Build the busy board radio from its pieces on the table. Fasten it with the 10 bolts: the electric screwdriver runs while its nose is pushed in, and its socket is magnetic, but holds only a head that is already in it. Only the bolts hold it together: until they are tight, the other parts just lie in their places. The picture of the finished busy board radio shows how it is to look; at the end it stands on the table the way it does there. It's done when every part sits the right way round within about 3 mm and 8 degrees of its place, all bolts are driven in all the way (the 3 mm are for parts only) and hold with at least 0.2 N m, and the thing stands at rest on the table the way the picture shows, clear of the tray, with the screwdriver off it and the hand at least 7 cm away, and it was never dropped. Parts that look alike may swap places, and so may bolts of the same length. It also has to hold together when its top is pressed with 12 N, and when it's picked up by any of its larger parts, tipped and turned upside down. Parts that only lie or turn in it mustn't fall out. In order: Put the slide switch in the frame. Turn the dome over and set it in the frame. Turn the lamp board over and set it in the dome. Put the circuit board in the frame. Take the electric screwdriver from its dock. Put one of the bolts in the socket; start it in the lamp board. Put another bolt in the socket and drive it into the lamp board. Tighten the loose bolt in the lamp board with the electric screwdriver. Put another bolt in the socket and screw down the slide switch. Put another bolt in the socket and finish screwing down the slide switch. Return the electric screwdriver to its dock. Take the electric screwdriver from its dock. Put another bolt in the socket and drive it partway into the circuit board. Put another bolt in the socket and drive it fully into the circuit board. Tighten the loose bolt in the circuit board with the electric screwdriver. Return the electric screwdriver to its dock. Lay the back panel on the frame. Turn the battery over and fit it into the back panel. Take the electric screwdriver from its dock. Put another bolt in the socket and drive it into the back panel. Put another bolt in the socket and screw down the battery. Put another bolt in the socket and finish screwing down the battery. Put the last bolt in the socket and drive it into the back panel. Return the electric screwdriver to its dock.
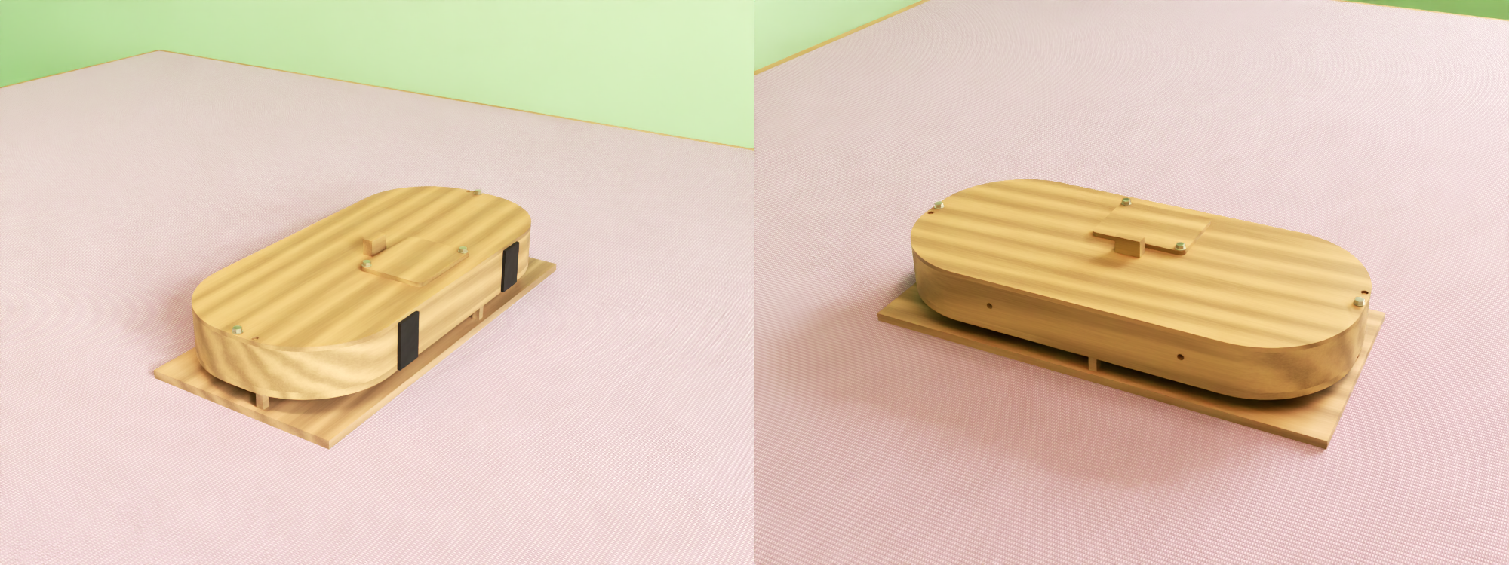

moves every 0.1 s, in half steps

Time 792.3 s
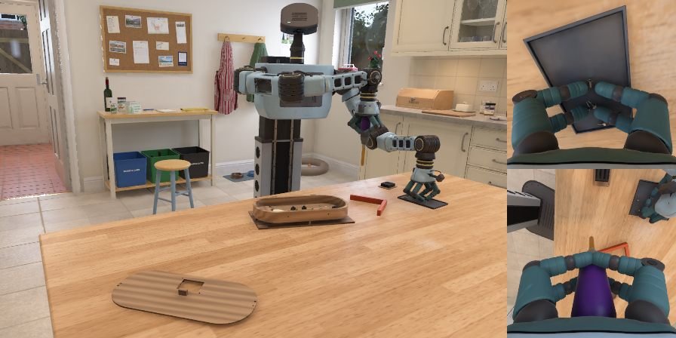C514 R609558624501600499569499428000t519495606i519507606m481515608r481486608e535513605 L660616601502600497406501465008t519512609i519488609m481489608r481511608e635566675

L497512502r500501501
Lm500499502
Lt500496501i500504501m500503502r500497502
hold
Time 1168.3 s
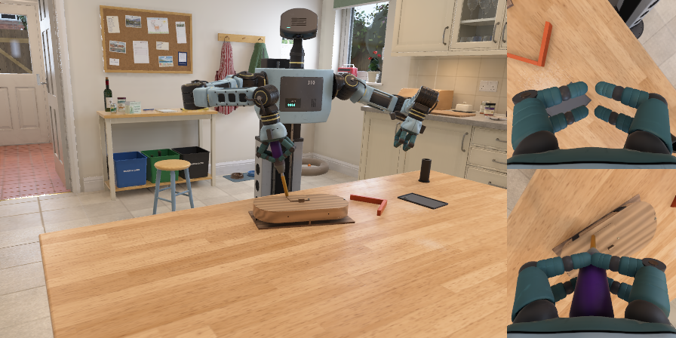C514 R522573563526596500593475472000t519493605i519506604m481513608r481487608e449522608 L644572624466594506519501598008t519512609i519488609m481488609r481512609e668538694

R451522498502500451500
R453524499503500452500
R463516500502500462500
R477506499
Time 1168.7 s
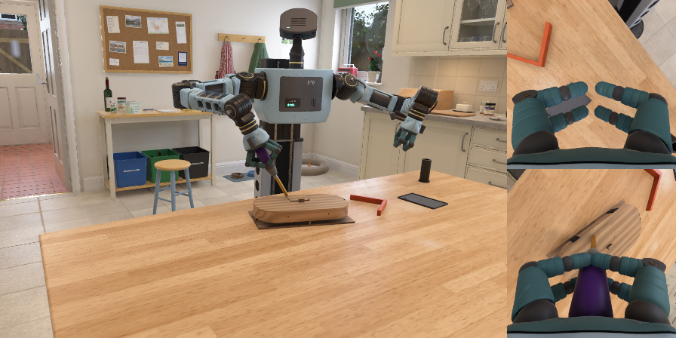C514 R515576563550587501583453471000t519493604i519506603m481513607r481487608e438522618 L643572624466594506519501598008t519512609i519488609m481488609r481512609e668538694

R489496501
R494490501
R496488500
R497490502
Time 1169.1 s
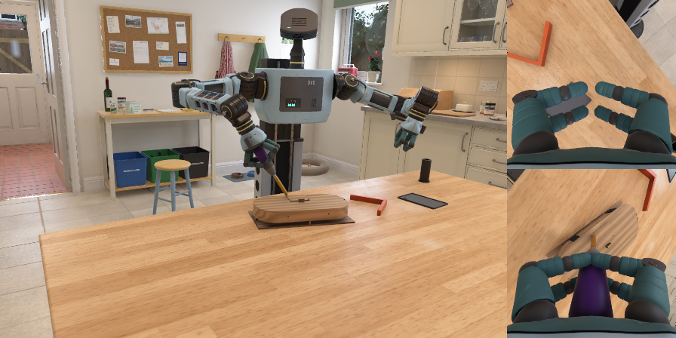C514 R514575562551586502582451471000t519493605i519506604m481513608r481487608e437522620 L644572624466594506519501598008t519512609i519488609m481488609r481512609e668538694

hold
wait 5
R499496503
R501492502499500503500
R508486502499500510500
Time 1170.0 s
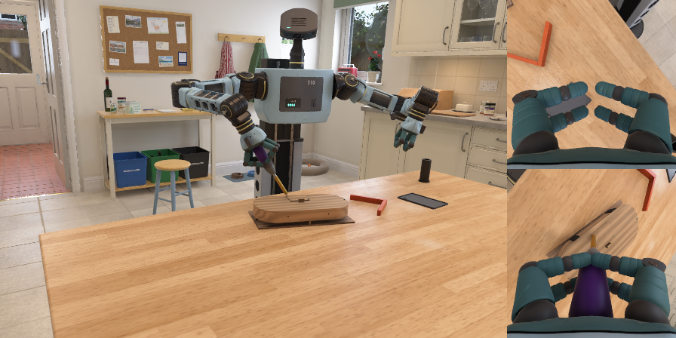C514 R514574563551586502582451471000t519493605i519506604m481513608r481487608e437522620 L643572624466594506519501598008t519512609i519488609m481488609r481512609e668538694

R518478504499500519500
R530474504498500529500
R542470506497500540500
R550470507497500548500
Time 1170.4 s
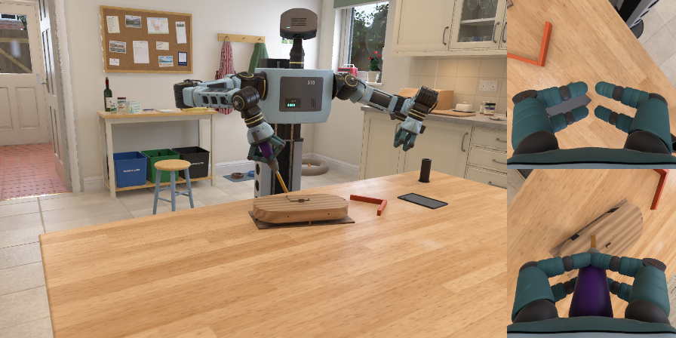C514 R518571563538593501589464472000t519493605i519506604m481513608r481487608e442522614 L643572624466594506519501598008t519512609i519488609m481488609r481512609e668538694

R555470508496502550500e581490427
R555466508497502548500
R553458509497500543500
R544448510496500539500
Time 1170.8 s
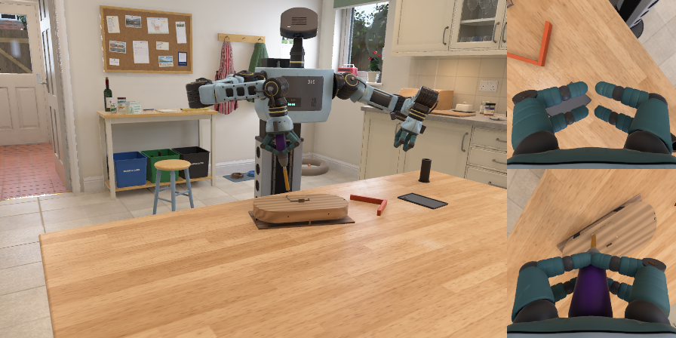C514 R526566564511599499595490472000t519493605i519506604m481513607r481487608e456520603 L644572623466594506519500598008t519512609i519488609m481488609r481512609e668537694

R532442507498500529500
R519442505497500520500
R507450505
R502464503
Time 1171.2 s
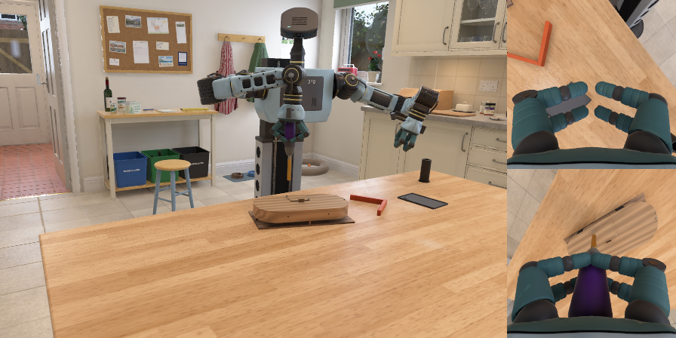C514 R530557564497600498596502472000t519493605i519506603m481513607r481487608e465516598 L644572624466594506519501598008t519512609i519488609m481488609r481512609e668537695

R499480503
hold
R499496503
hold
hold
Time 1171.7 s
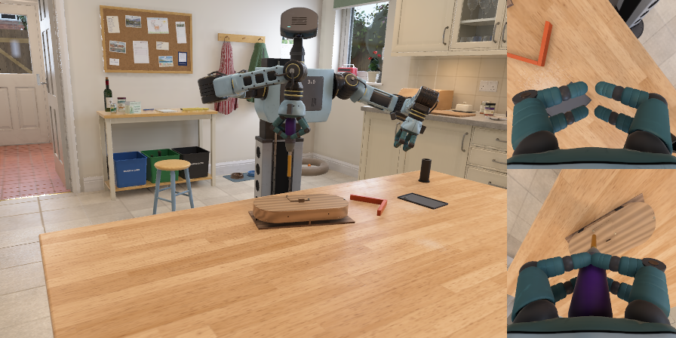C514 R531554565496600498596503472000t519493605i519506603m481513607r481487608e466516597 L644572624466594506519501598008t519512609i519488609m481488609r481512609e668537695

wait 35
L500502500500502500500t500495500i500505500m500505500r500495500
L503510496498506497500
L505522488494516494500t500495500i500505500
L508542473487528489500t500495500i500505500m500505500r500495500
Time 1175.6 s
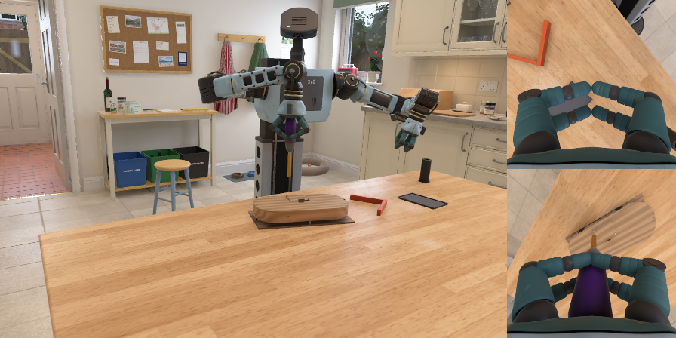C514 R530554565496600498596503472000t519493605i519506603m481513607r481487608e465516597 L644573623468594506523501597000t519507609i519492609m481492609r481508609e668538694

L509564458482542485500t500498499i500502499m500502499r500498499
L514588447478556478500t500495496i500507495m500507495r500493495
L517606440477566472500t500491492i500513489m500513489r500487489
L517614436475572468500t500490491i500515487m500515487r500485487
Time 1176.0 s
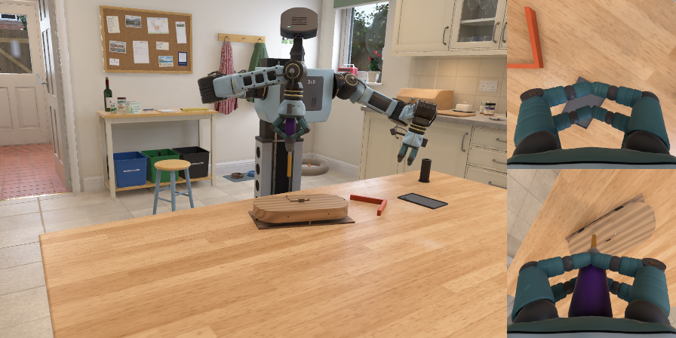C514 R530554565496600498596503472000t519493605i519506603m481513607r481487608e465516597 L647587614479598504551507586000t519505608i519494608m481495608r481506608e665543688

L517610436478572469500i500514488m500514488r500486488
L512596440483566470500t500491493
L510576448487556473500m500513489r500487489
L506554462490540478500
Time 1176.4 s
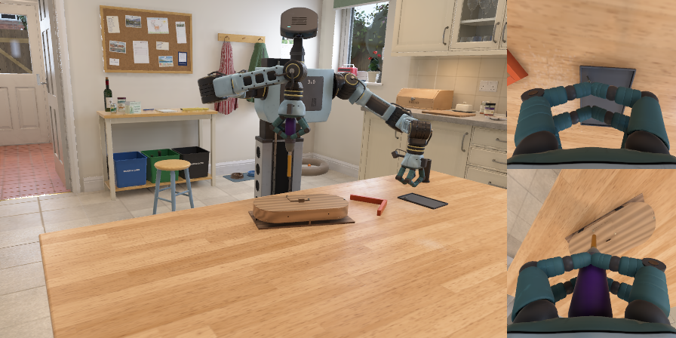C514 R530554565496600498596503472000t519493605i519506603m481513607r481487608e465516597 L650605603496600499581504559000t519504608i519495608m481495608r481505608e661549680

L505534476492526486500
L503516489
L501506497496506497500
hold
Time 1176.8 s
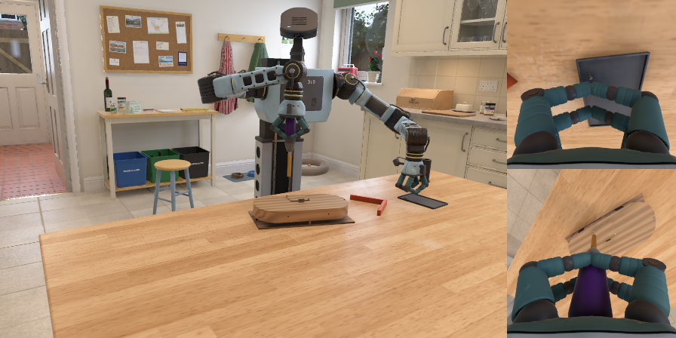C514 R530554565496600498596503472000t519493605i519506603m481513607r481487608e465516597 L651609600501600496587501549000t519504608i519495608m481495608r481505608e659550678

hold
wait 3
L499500503
L499504503
L498510501
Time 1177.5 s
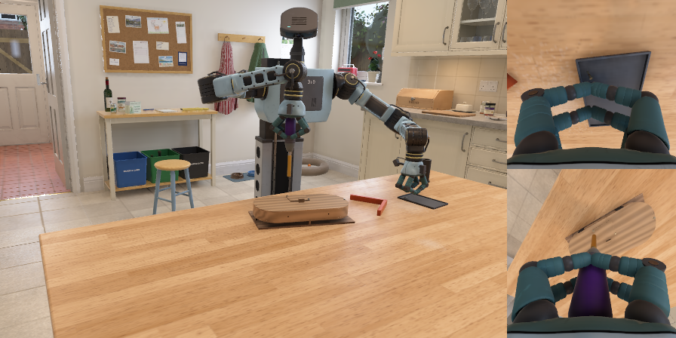C514 R530554565496600498596503472000t519493605i519506603m481513607r481487608e465516597 L651609600502600496587501549000t519504608i519495608m481495608r481505608e659550679

L498516501
L498518501
L499516503
L499510503
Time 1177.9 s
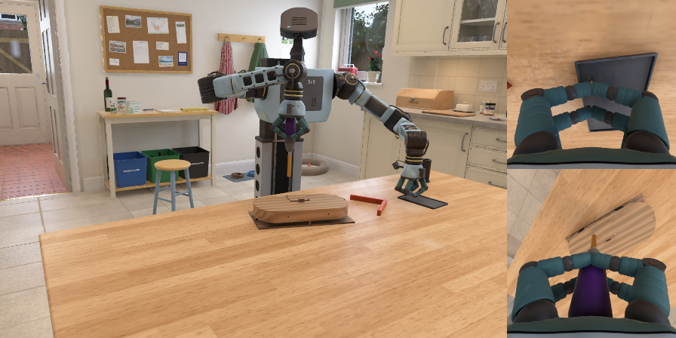C514 R530554565496600498596503472000t519493605i519506603m481513607r481487608e465516597 L650612599501600496587501549000t519504608i519495608m481495608r481505608e658551678

hold
hold
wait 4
L498500501
L498502501
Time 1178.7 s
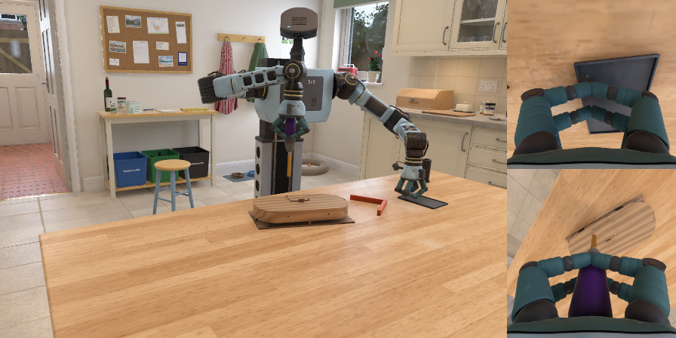C514 R530554565496600498596503472000t519493605i519506603m481513607r481487608e465516597 L650613599502600496587501549000t519504608i519495608m481495608r481505608e658551678

L500504500
L500504500
L500504500
L498504501499500498500
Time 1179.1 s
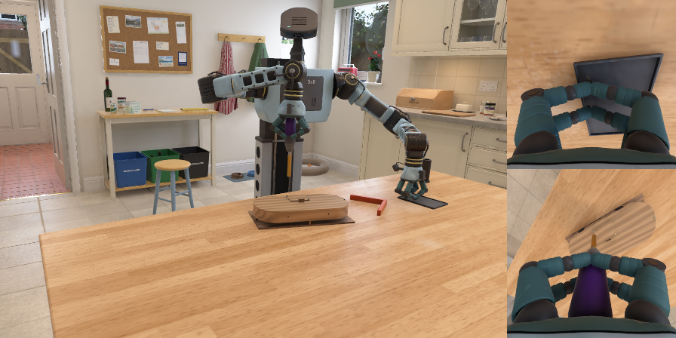C514 R530554565496600498596503472000t519493605i519506603m481513607r481487608e465516597 L651614599502600496587501549000t519504608i519495608m481495608r481505608e658551678

L498506501
L499498503500500500500t500492494i500512490m500512490r500488490
Lt500494496i500510493m500509493r500490493
Lt500496497i500507495m500507495r500493495
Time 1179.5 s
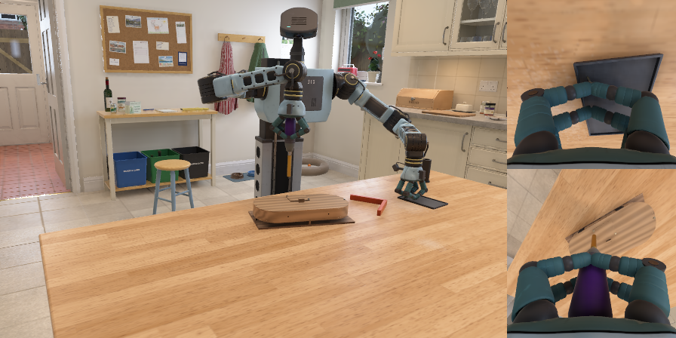C514 R530554565496600498596503472000t519493605i519506603m481513607r481487608e465516597 L650614599502600496587501549000t519504608i519494608m481495608r481505608e658551678

Lt500495497i500508495
Li500509494m500508494r500491494
Lt500495497i500508495r500493495
Li500508494m500508494r500492494
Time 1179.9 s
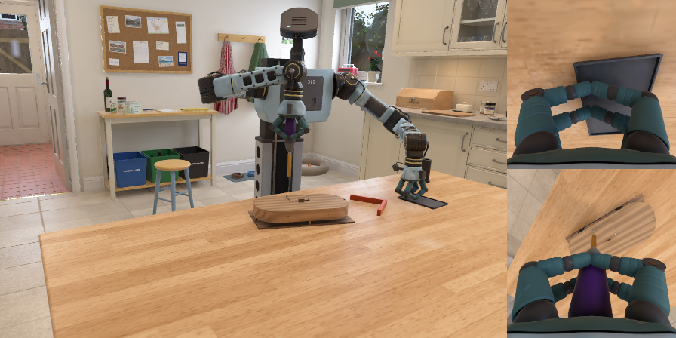C514 R530554565496600498596503472000t519493605i519506603m481513607r481487608e465516597 L650614599502600496587501549000t519505609i519494609m481495608r481505609e658551678

Lt500494496
L498500501i500509493m500509493r500491493
Lt500494495i500510492
L501500502m500510492r500490492
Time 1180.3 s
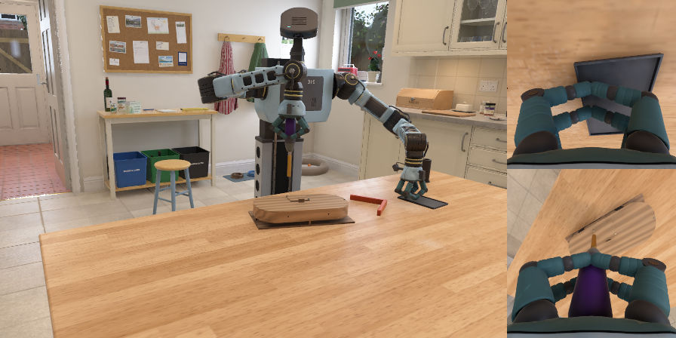C514 R530554565496600498596503472000t519493605i519506603m481513607r481487608e465516597 L650614599502600496587501549000t519505608i519494609m481495608r481505609e658551678

L505502504t500493495i500511492
L508502507t500493495i500511491m500511491r500489491
L509502509t500493494i500512490r500488490
L512500509m500512490
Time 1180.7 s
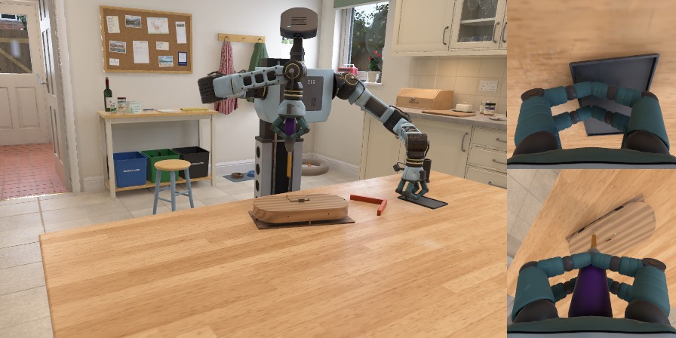C514 R530554565496600498596503472000t519493605i519506603m481513607r481487608e465516597 L651614600502600496587501549000t519505608i519494608m481495608r481505608e658551679

L512500509t500492494
L514500508i500513490m500513489r500488489
L512500509t500492494i500513489r500487489
L512500509t500491493m500513488r500487488
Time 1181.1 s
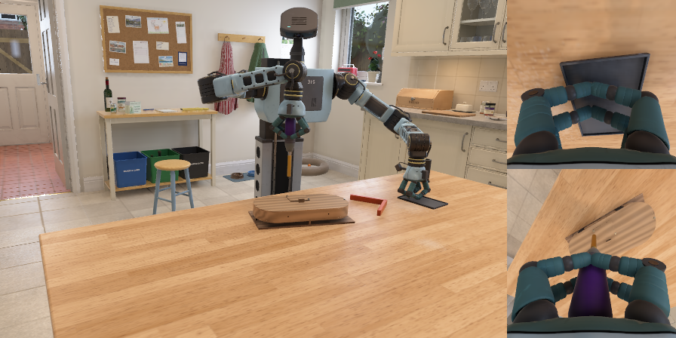C514 R530554565496600498596503472000t519493605i519506603m481513607r481487608e465516597 L654614601502600496587501549000t519504608i519494608m481495608r481505608e659551680

L513500511i500514488
L513500511
L512500509
L512500509
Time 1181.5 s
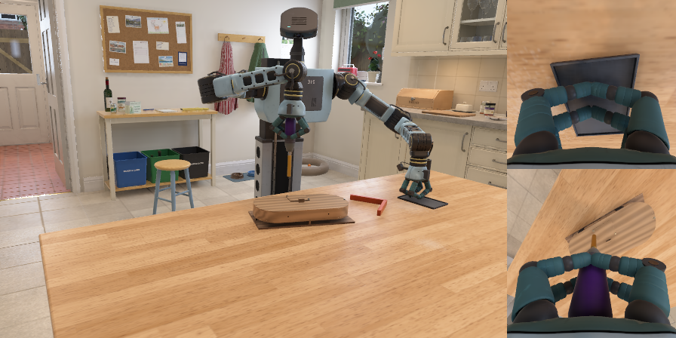C514 R530554565496600498596503472000t519493605i519506603m481513607r481487608e465516597 L656614602502600496587501549000t519504608i519494608m481495608r481505608e660550681

L512500509
L512500509
L509496509i500513489m500513489
L507486508t500496496i500509493m500508493r500492493
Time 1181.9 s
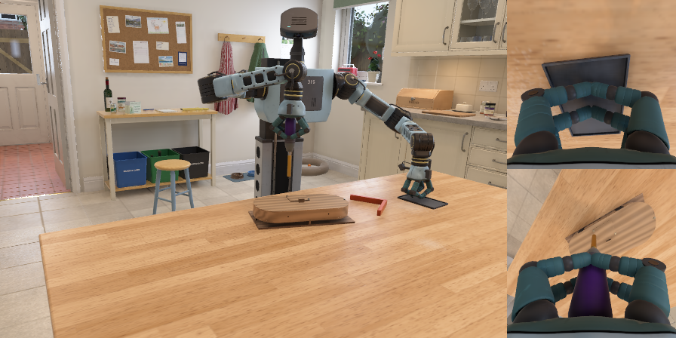C514 R530554565496600498596503472000t519493605i519506603m481513607r481487608e465516597 L658614604502600496587501549000t519504608i519494608m481495608r481505608e661550682

L504476507t500503499i500500498m500499498r500501498
L502472503t500507501i500494501m500493501r500506501
L499474503t500507501r500506501
L500482500r500505501
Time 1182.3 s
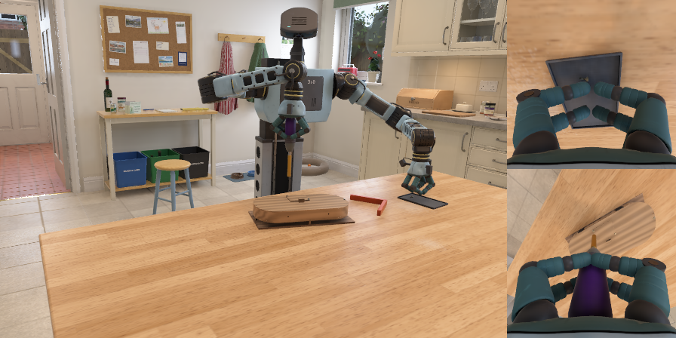C514 R530554565496600498596503472000t519493605i519506603m481513607r481487608e465516597 L659610604502600496587501549005t519511609i519490609m481490609r481510609e662548683

hold
hold
Li500499500
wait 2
L499498503499496498500
L501496502500488500500
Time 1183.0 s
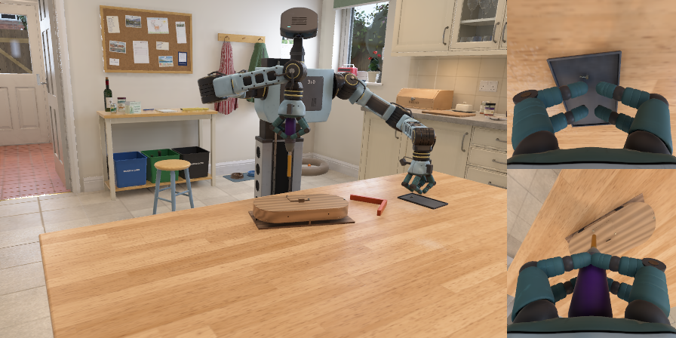C514 R530554565496600498596503472000t519493605i519506603m481513607r481487608e465516597 L659610604502600496587500549008t519512609i519488609m481488609r481512609e662548683

L505490502500474500500
L511484503499454503500
L516476505499434503500
L524468505500412504500
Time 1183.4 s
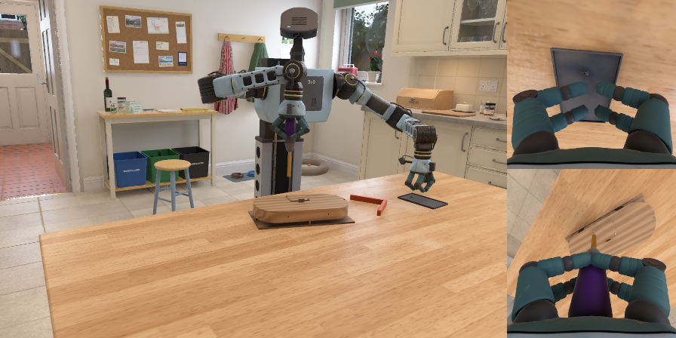C514 R530554565496600498596503472000t519493605i519506603m481513607r481487608e465516597 L660607604502600496573501568008t519512609i519488609m481488609r481512609e662548683

L526462506501396506500
L529460507500386504500
L529460507502384503500
L530460504502384503500
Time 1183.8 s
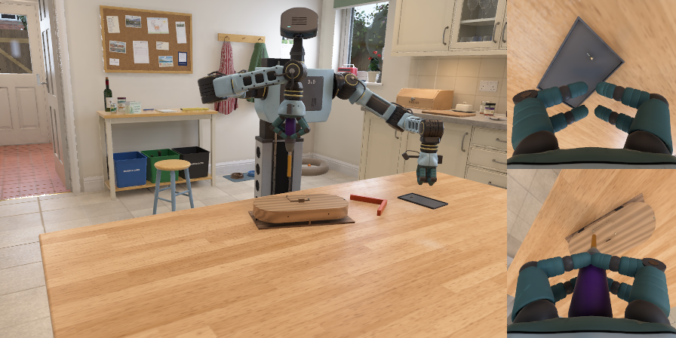C514 R530554565496600498596503472000t519493605i519506603m481513607r481487608e465516597 L666601605501600498518502598008t519512609i519488609m481488609r481512609e662548683

L530462504502388503500
L525466504502398503500
L519472505503414501500
L515478506503438501500
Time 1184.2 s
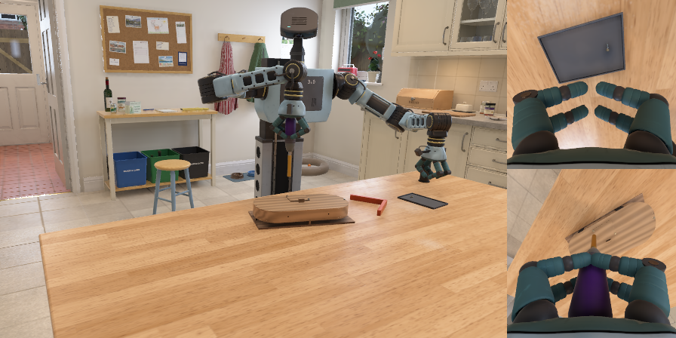C514 R530554565496600498596503472000t519493605i519506603m481513607r481487608e465516597 L670595606500600499457501590008t519512609i519488609m481488609r481512609e662548682

L510486506502460499500
L506492506500480500500
L502496503
hold
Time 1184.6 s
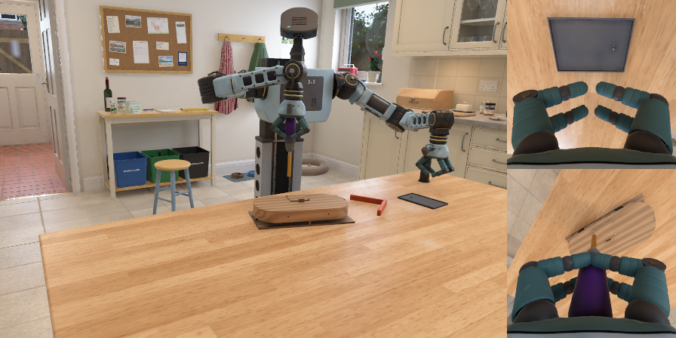C514 R530554565496600498596503472000t519493605i519506603m481513607r481487608e465516597 L672593607500600500441500581008t519512609i519488609m481488609r481512609e662548682

hold
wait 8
L497498504500504500500
L497500502500512500500
L495502503500528500500
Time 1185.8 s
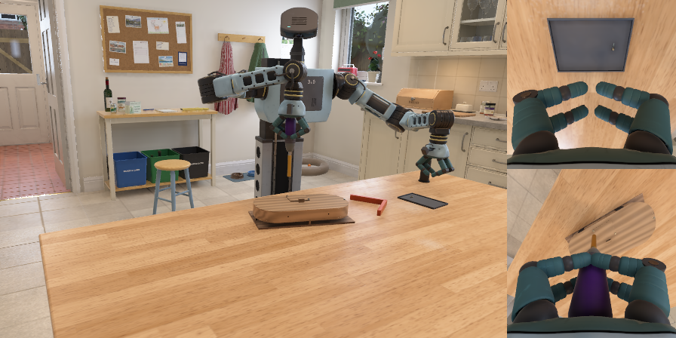C514 R530554565496600498596503472000t519493605i519506603m481513607r481487608e465516597 L672593606500600500442500582008t519512609i519488609m481488609r481512609e662548682

L489506501500546500500
L485512502500568500500
L478516501500588500500
L475518500500602500500
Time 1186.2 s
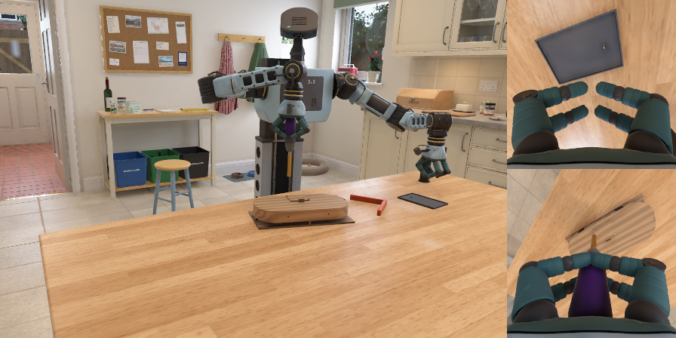C514 R530554565496600498596503472000t519493605i519506603m481513607r481487608e465516597 L670595606500600500476500597008t519512609i519488609m481488609r481512609e662547682

L475518500500608500500
L472520500500610500500e503490498
L472520500500612500500
L472518500500612500500
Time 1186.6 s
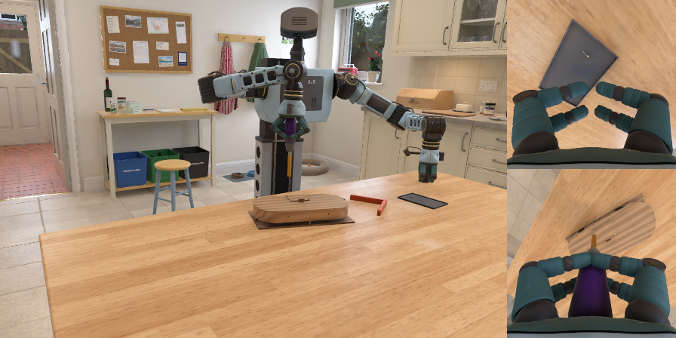C514 R530554565496600498596503472000t519493605i519506603m481513607r481487608e465515597 L665599605500600500540500592008t519512609i519488609m481488609r481512609e663546682

L473516501502612499500
L472516500502610499500
L474516499503610501500
L476518498501610502500
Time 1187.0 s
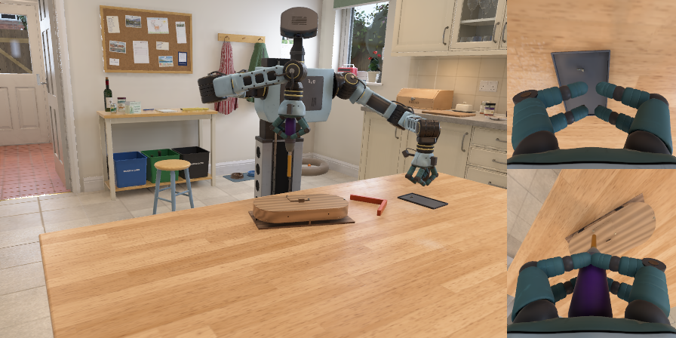C514 R530554565496600498596503472000t519493605i519506603m481513607r481487608e465515597 L660602605501600501588499547008t519512609i519488609m481488609r481512609e663545682

L476518498501612502500
L472520500501612502500
L473520501502612499500
L472520500502612499500
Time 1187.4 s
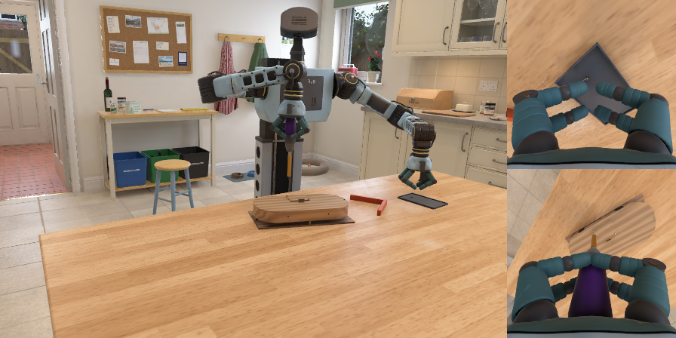C514 R530554565496600498596503472000t519493605i519506603m481513607r481487608e465515597 L656606604501600502598499483008t519512609i519488609m481488609r481512609e662545681

L474518499502610499500
L474516499503604501500
L478512501501594502500
L480508502501576502500
